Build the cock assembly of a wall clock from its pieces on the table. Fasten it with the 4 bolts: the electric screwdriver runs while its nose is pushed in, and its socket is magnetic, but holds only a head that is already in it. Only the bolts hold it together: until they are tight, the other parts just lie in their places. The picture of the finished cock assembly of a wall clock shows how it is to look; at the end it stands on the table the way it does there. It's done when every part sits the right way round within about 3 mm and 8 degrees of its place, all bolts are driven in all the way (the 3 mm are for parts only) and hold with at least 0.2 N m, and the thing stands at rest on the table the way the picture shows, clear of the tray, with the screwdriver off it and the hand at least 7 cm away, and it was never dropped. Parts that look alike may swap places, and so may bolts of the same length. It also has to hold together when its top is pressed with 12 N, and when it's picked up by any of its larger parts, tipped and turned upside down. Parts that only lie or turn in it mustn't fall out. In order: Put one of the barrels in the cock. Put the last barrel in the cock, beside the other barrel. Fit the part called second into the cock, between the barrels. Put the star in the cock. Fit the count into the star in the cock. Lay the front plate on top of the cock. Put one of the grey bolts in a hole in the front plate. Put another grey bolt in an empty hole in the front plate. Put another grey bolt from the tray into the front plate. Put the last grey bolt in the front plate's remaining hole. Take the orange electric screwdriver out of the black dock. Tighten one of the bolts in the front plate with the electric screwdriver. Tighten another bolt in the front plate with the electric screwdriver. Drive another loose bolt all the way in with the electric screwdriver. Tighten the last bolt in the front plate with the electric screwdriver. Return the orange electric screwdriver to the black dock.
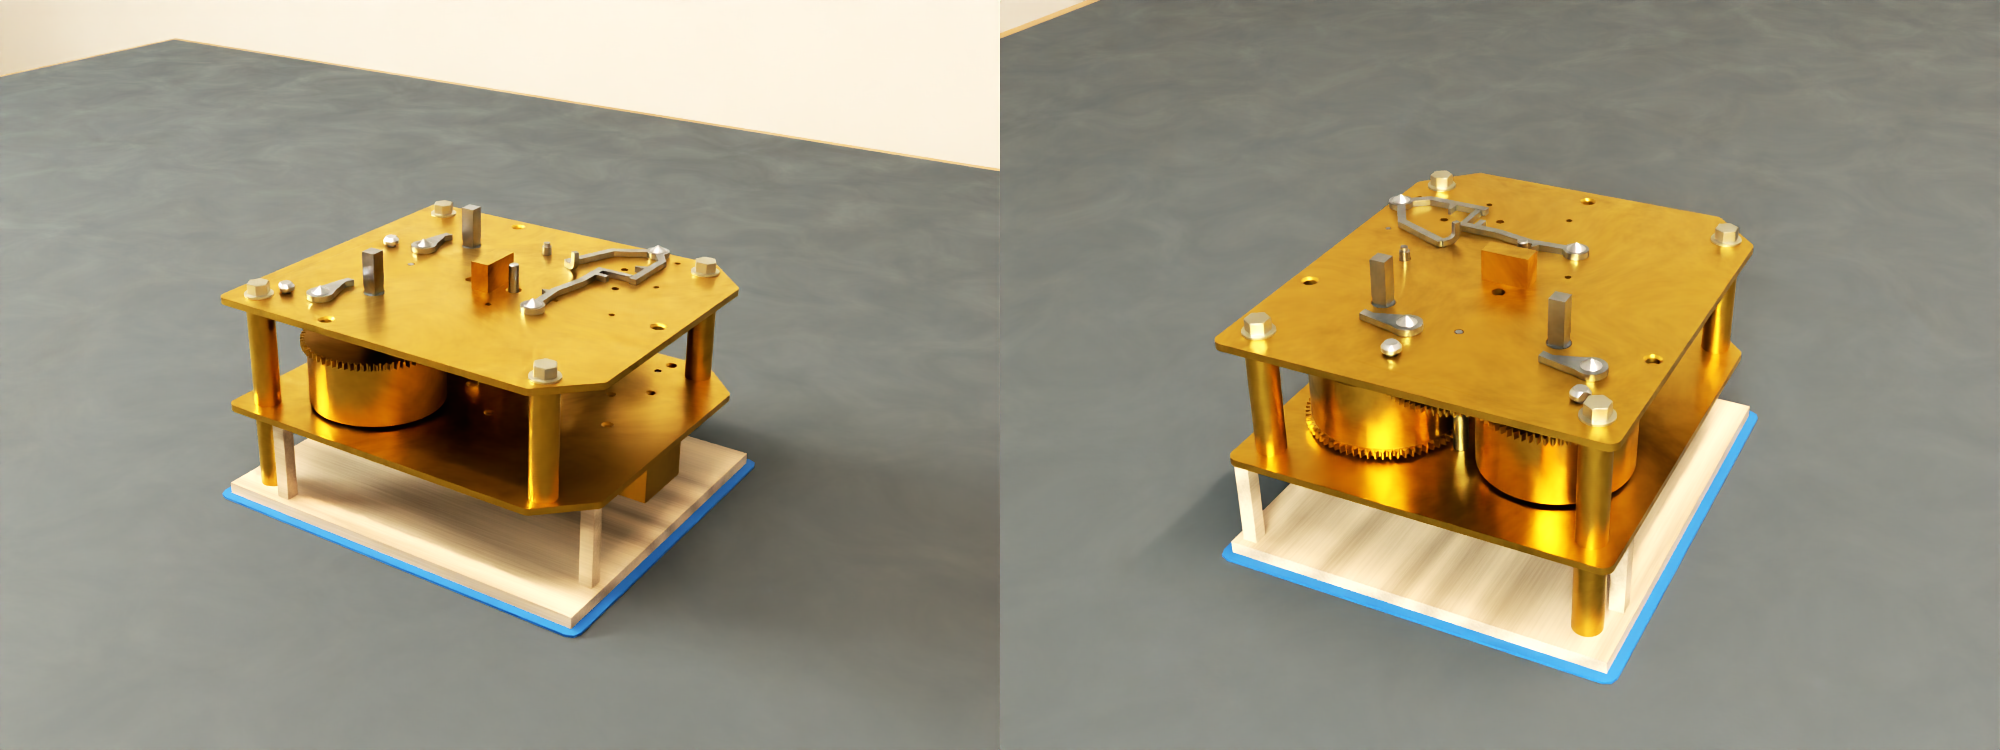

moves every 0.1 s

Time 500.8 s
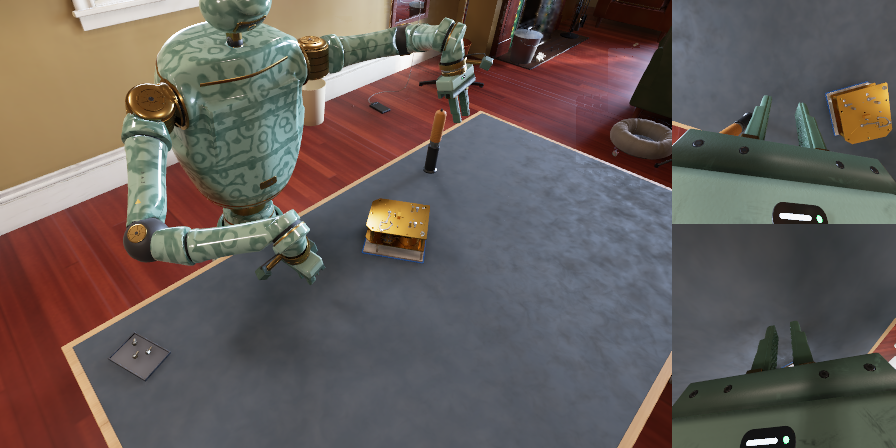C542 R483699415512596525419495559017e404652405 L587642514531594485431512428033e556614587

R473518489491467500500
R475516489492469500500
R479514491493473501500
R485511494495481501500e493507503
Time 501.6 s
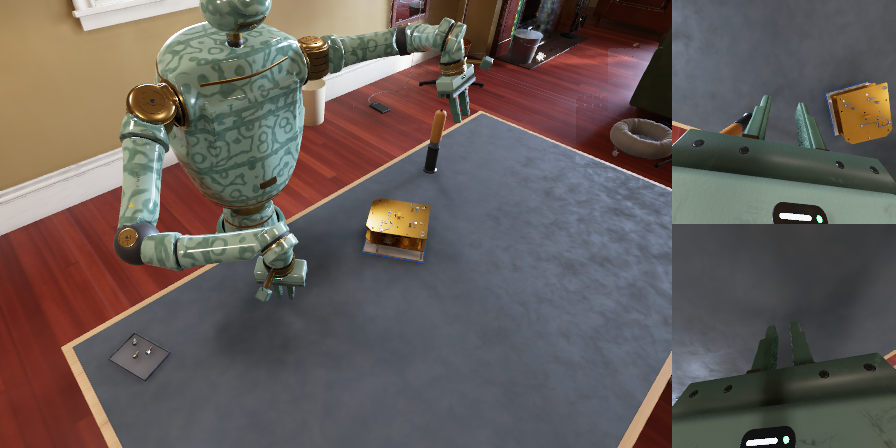C542 R471707411500599515400499509017e398655406 L587642514531594485431512428033e556614587

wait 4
R499499499 L500499500
R499494498e498490499 L500494500
R499486499e498480499 L499487500
R499478500499500499500e498472501 L499479501
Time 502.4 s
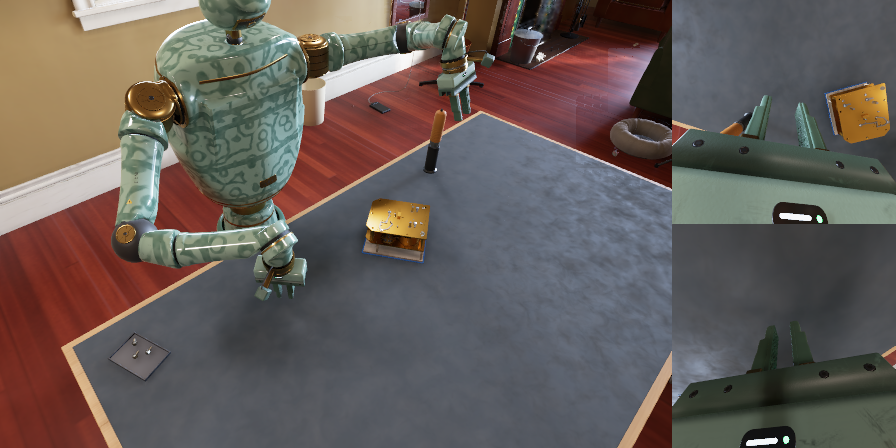C542 R471705410500599515400499509017e397651406 L587639514531594485431512428033e555611586

R499475501e498468503 L499475501499500500500
R500470500e500463504 L499470501e497476499
R500468500e500460506 L499468500e497473498
R499467500e500459508 L500466500e497469498
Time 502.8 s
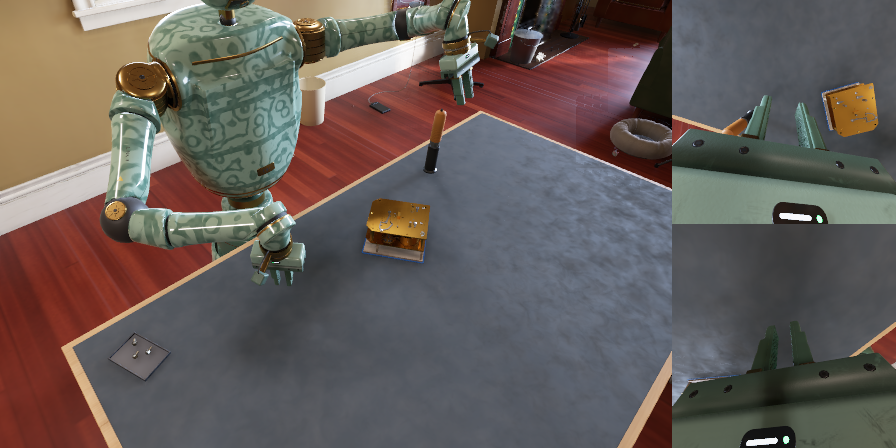C542 R471693410501599514400499509017e397636406 L587627515531594484431511428033e554601586

R499466500e500458510 L500465500e496466498
R499468500e501460513 L499468500e496468499
R500471500e501463515 L500472500e496472498
R500476500e502468516 L500477500e497477498
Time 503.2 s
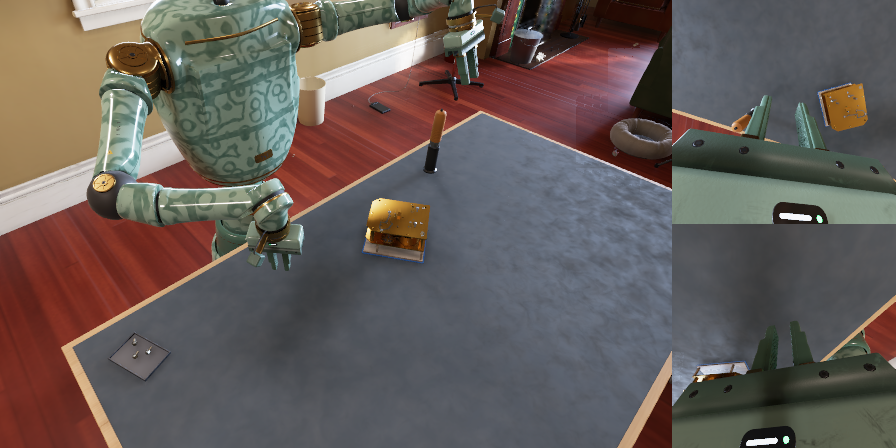C542 R471679410501599514400499509017e397621406 L587613514531594484431511428033e553587586

R500482500e501474515 L500483500e498482498
R499490501501500500500e501482514 L500489500501500500500
Re501490512 Le499495498
hold
